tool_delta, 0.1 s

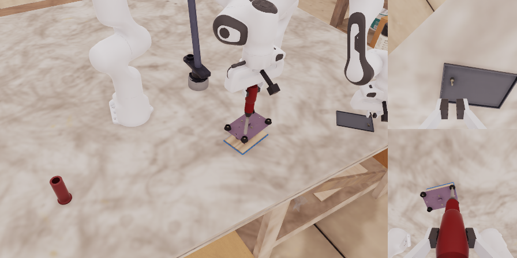R 188 641 835, 0 100 0, -87 0 -48, 37. L 737 887 991, 0 100 0, -99 0 12, 11. Camera 1705, 0 70 72, 100 0 0

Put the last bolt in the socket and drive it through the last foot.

R500500499500500500490 L499500514500500501503
